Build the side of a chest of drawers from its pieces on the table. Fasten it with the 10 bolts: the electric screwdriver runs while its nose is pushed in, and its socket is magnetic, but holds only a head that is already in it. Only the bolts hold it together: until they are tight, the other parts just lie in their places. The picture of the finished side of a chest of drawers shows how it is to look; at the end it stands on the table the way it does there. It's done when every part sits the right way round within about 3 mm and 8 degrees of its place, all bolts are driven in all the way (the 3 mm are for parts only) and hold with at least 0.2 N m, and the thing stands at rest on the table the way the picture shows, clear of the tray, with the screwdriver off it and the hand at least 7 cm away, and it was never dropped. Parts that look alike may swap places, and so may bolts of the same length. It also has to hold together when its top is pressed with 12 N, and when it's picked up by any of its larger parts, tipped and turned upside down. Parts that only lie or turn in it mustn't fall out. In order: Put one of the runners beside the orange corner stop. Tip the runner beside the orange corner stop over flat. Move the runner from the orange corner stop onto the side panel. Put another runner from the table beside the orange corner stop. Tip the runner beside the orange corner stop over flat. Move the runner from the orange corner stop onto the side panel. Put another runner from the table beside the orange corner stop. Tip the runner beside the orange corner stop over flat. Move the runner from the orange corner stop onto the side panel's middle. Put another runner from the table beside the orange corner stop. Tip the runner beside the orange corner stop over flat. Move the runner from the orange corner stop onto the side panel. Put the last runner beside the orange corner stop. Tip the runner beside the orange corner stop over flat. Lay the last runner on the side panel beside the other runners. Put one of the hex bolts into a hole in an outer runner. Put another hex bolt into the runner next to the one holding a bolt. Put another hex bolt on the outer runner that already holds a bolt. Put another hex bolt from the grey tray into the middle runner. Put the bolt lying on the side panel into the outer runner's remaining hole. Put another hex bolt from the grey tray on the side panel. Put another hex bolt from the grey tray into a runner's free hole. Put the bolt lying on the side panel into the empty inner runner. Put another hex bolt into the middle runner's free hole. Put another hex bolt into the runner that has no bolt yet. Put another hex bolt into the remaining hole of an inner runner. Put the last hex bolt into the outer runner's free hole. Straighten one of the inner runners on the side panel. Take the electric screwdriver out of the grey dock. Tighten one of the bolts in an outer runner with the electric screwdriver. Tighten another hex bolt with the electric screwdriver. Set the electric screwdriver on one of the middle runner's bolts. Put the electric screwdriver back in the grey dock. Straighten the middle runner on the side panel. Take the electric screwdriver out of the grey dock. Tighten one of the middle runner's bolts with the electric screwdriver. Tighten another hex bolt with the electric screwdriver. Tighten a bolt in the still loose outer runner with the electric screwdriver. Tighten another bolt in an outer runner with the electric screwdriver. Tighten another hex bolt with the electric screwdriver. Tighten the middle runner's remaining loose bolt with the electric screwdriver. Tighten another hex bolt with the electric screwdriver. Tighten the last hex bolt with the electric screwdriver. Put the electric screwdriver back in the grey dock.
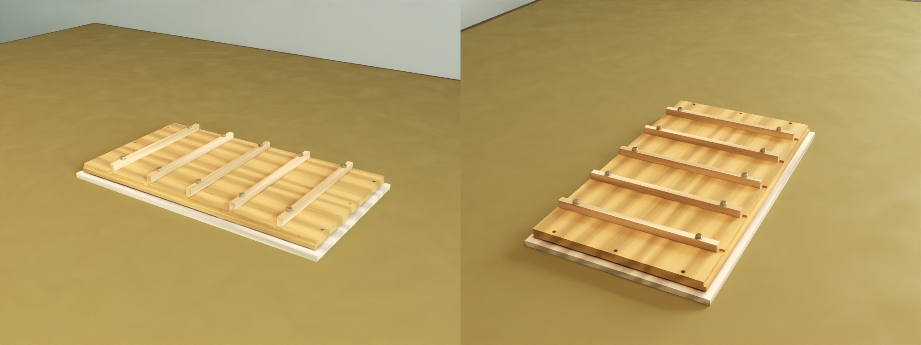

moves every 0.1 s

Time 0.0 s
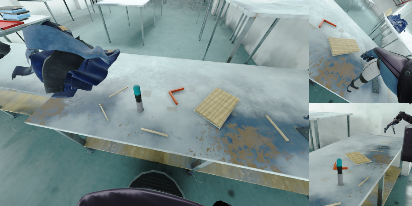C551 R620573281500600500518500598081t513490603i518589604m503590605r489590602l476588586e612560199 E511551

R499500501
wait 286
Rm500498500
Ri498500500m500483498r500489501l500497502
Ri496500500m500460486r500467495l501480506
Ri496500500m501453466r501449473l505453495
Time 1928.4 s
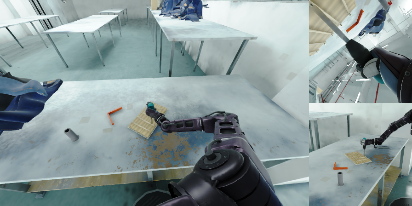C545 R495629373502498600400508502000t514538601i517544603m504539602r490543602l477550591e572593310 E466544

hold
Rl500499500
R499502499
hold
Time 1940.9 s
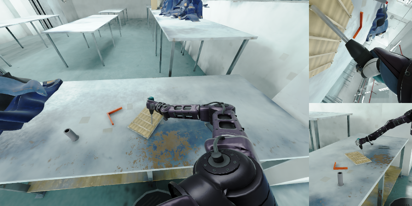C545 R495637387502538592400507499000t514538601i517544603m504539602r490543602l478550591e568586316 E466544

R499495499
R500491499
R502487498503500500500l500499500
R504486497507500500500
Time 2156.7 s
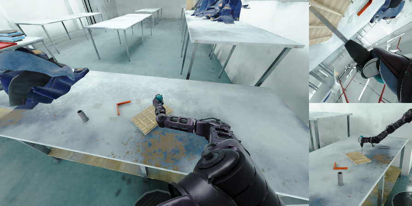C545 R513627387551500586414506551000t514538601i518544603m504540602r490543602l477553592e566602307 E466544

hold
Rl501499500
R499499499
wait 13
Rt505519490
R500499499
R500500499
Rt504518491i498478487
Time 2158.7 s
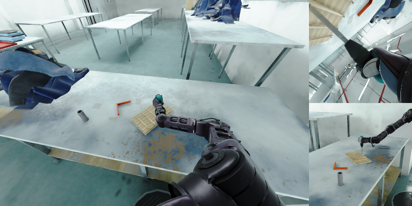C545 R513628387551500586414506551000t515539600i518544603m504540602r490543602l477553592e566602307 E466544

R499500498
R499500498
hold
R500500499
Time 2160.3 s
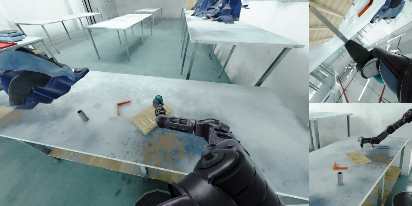C545 R513629387551500586414506551000t514539600i518544603m504540602r490542602l477553592e565603307 E466544

hold
hold
hold
hold
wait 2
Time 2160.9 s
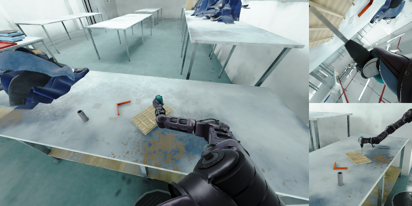C545 R513629387551500586414506551000t514539600i518544603m504540602r490542602l477553592e565603307 E466544

hold
hold
Rt504518492
hold
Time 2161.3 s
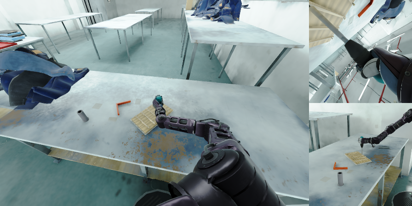C545 R513629387551500586414506551000t514538601i518544603m504540601r490542602l477553592e565603307 E466544

hold
Rt505519490
Rt505520490
hold
Rt505519491
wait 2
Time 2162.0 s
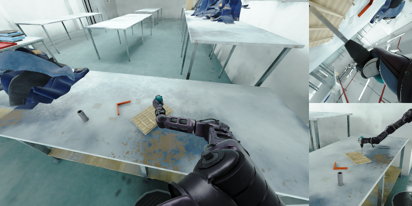C545 R513629387551500586414506551000t514538601i518544603m504540601r490542602l477553592e565603307 E466544

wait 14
Rl499500500
hold
hold
Rl501499500
hold
hold
hold
hold
hold
hold
hold
hold
hold
hold
hold
hold
R499500499
R499501499
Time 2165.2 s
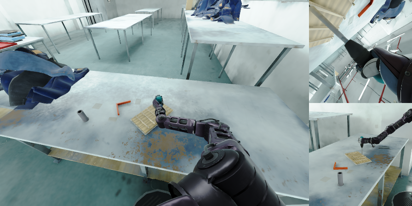C545 R513629387551500586414506551000t514538601i518544603m504540601r490542602l477553592e565603307 E466544

R500502499
R500502499
R500502499
R499502499
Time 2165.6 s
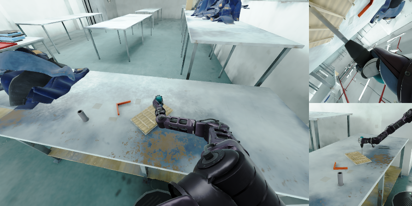C545 R513629387551501586414506551000t514538601i518544603m504540601r490542602l477553592e565603307 E466544

R499502499
R499502499
hold
R499502500
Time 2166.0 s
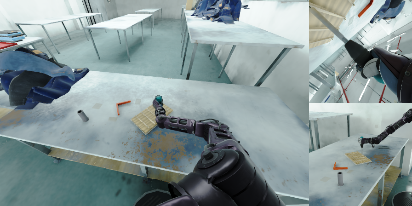C545 R512629387551501586414506551000t514538601i518544603m504540601r490542602l477553592e565603307 E466544

hold
R499503499
R499502499
R499502499
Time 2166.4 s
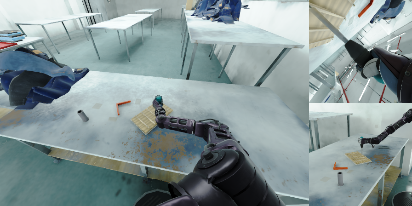C545 R512630387551501586414506551000t514538601i518544603m504540601r490542602l477553592e565603307 E466544

Rl501499500
hold
R499503499
hold
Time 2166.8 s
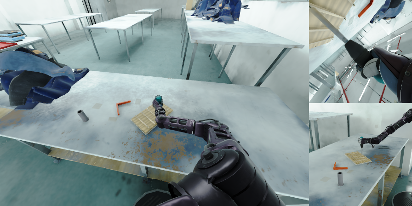C545 R512630388551501586414506551000t514538601i518544603m504540601r490542602l477553592e565603307 E466544

R499502499
hold
hold
R500503499
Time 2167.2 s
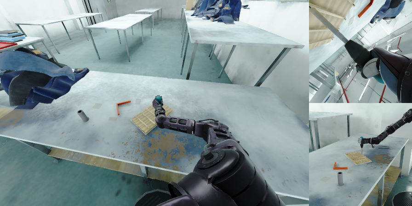C545 R512630387551501586414506551000t514538601i518544603m504540601r490542602l477553592e564603307 E466544

hold
R499502499
hold
R499502499
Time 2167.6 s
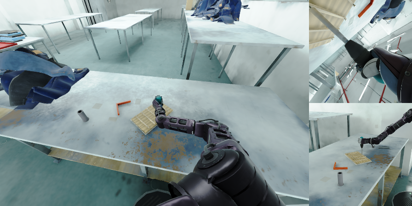C545 R512630388551501586414506551000t514538601i518544603m504540601r490542602l477553592e564603307 E466544

R499503499
hold
hold
hold
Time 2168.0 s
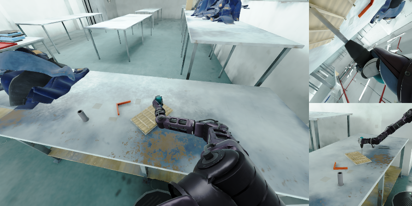C545 R512630388551501586414506551000t514538601i518544603m504540601r490542602l477553592e564603307 E466544

hold
hold
hold
hold
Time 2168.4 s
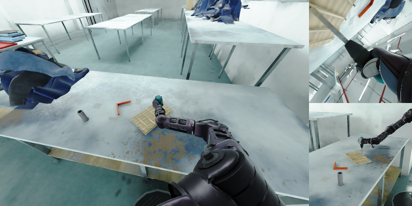C545 R512630388551501586414506551000t514538601i518544603m504540601r490542602l477553592e564603307 E466544

R499503499
hold
hold
hold
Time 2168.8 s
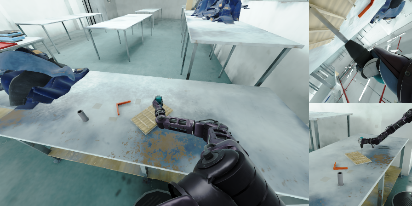C545 R512630388551501586414506551000t514538601i518544603m504540601r490542602l477553592e564604307 E466544

hold
hold
hold
R499503499
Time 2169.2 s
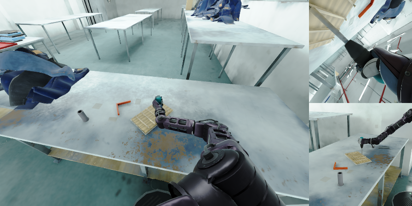C545 R512631388551501586414506551000t514538601i518544603m504540601r490542602l477553592e564604307 E466544

hold
hold
hold
hold
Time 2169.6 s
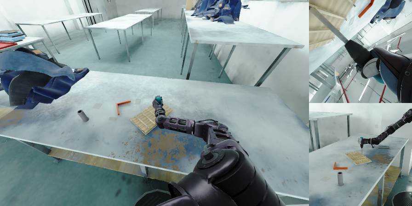C545 R512631388551501586414506551000t514538601i518544603m504540601r490542602l477553592e564604307 E466544

Rl500499500
hold
R499503499
hold
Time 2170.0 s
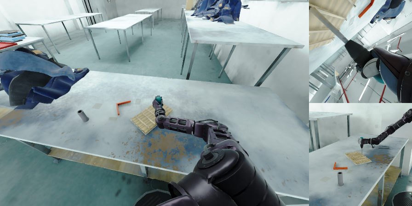C545 R512631388551501586414506551000t514538601i518544603m504540601r490542602l477553592e564604307 E466544

hold
hold
hold
Rl501499500
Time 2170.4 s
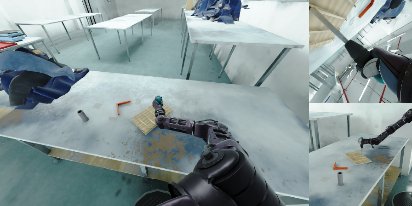C545 R512631388551501586414506551000t514538601i518544603m504540601r490542602l477553592e564604307 E466544

R499503499
hold
hold
hold
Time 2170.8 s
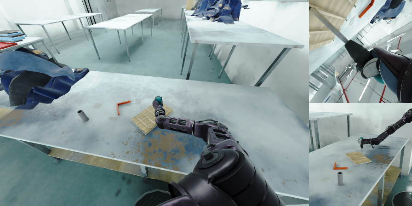C545 R512631388551501586414506551000t514538601i518544603m504540601r490542602l477553592e564604307 E466544

hold
hold
hold
Re466569432
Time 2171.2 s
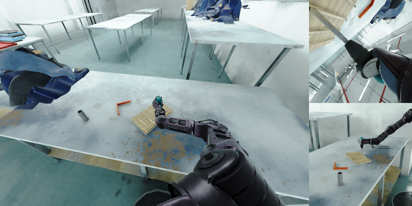C545 R512631388551501586414506551000t514538601i518543603m504540601r490542602l477553592e564604307 E466544

Rt506520490
R512503498i499481489r501496498l500498499
Rt507522489
Ri499480488r500496498l500499500
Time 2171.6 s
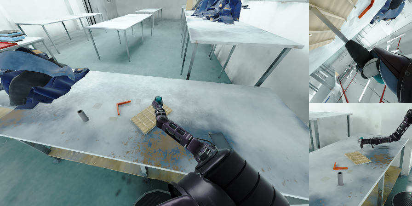C545 R512631388551501586414507551000t514537601i517543603m504539601r490540601l477553592e556621290 E466544

Rt505520490l500501500
Rr500499500
Rr500501501
Rl500499500
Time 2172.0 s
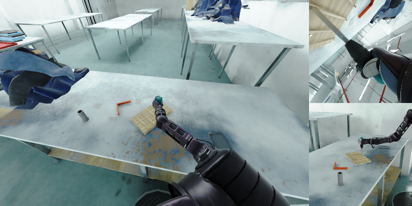C545 R512631388551501586414506551000t514538601i517544603m504539601r490538601l477554591e556621290 E466544

R500502499
hold
R500503499l500499500
hold
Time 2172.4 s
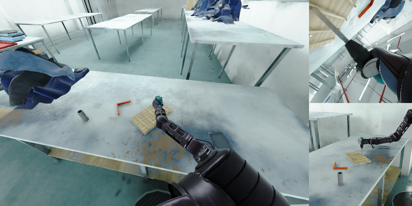C545 R512631388551501586414505551000t514538601i517544603m504539601r490539601l477553591e555621290 E466544

hold
hold
hold
R500503499500500499500t504520490
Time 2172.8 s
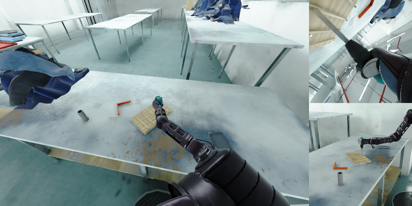C545 R512631388551501586414505551000t514538601i517544603m504539601r490539601l477553591e556621290 E466544

hold
R500502499
Rl501499500
hold
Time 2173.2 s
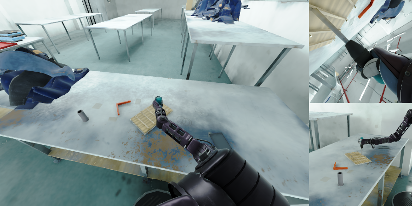C545 R512631387551502586414505551000t514538601i517543603m504539601r490539601l477552592e556621290 E466544

hold
hold
Rt505519491r500500499e490508490
hold
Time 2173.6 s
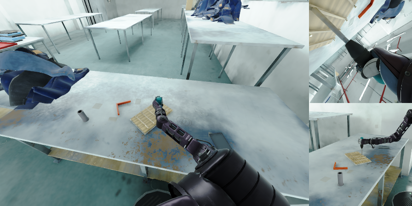C545 R512631388551502586414505551000t514538601i517543603m504539601r490539601l477552592e554622288 E466544

R500501499r500499499
R500500500l499500500
R502500503497500500500
R504501506494500502500
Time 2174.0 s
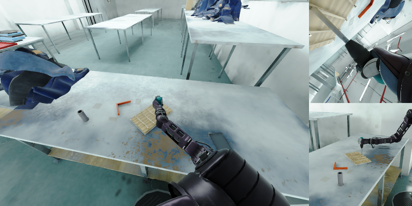C545 R513631388551503586414506551000t514538601i517543603m504539601r490538600l476552592e554623288 E466544

R505503508493500503500l501499500
R505503509492500504500
R505504510491499504500
R506504511491499505500
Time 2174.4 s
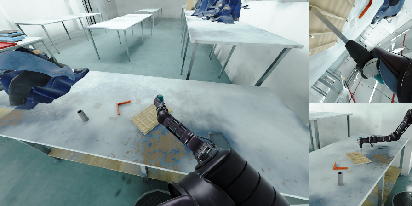C545 R515633391551514585414506551000t514538601i517543603m504539601r490538600l477552592e556619292 E466544

R506504511491500505500
R506505510491500504500
R506505509491499504500
R506506508491499505500
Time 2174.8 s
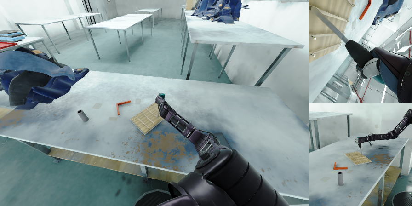C545 R517636396549530582413506550000t514538601i517543603m504539601r490538600l477552592e558615298 E466544

R505505508492500505500
R504504507493500504500
R502500503
R501495500498499500500
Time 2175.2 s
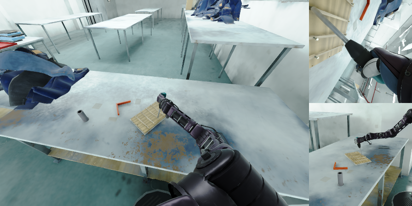C545 R519638399547541578413506549000t514538601i517543603m504539601r490538600l477552592e559612301 E466544

R500494498
hold
hold
hold
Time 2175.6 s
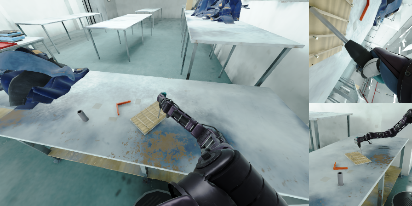C545 R519637399547541578413506549000t514537601i517543603m504539601r490538600l477552592e560611301 E466544

hold
Rt504520490
hold
hold
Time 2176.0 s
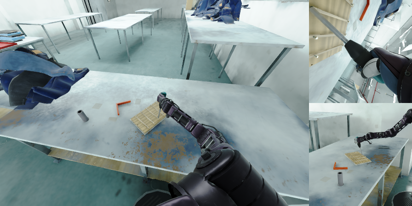C545 R519637399547541578413507549000t514538601i517543603m504539601r490538600l477552592e560611301 E466544

hold
Rl500499500
hold
R499495499
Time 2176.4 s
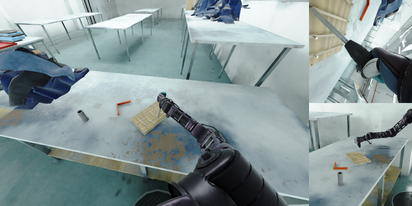C545 R519637399547541578413506549000t514538601i517543603m504539601r490538600l477552592e560611301 E466544

R499490499
R500486498503500499500
R501486497507500496500
R501487495511500494500
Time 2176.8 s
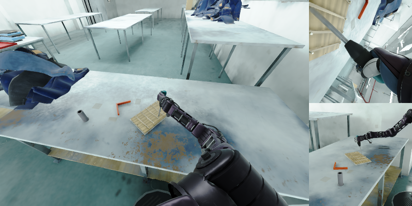C545 R520633399547538580413506549000t514538601i517543603m504539601r490538600l477552592e561611301 E466544

R502488494513500492500
R503489494515500491500
R503490495515500491500r500500501
R503490495514500491500t504519491
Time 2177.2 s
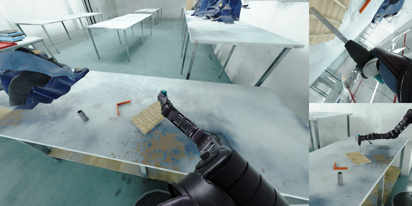C545 R521628397550513585414507550000t514538601i517543603m504539601r490538600l477552592e560615295 E466544

R503490496512500492500
R502494496508500495500r500501500
Rr500502500
Rr500501500
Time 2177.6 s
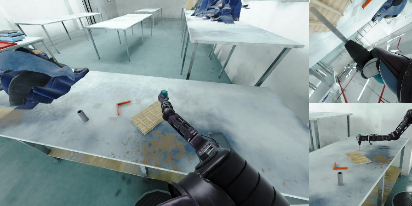C545 R522625396551498586414507551000t514538601i517543603m504539601r490539601l477552592e558618292 E466544

Rr500498499
Rr500498499
hold
Rr500501501
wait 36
Rr500499499
hold
hold
hold
hold
hold
hold
hold
Rt503519491
hold
hold
Rt504519491
hold
hold
hold
Rr500501501
hold
hold
hold
hold
hold
hold
hold
hold
hold
hold
hold
hold
hold
hold
hold
hold
hold
hold
hold
hold
hold
hold
hold
R499502500
R498504500499500501500
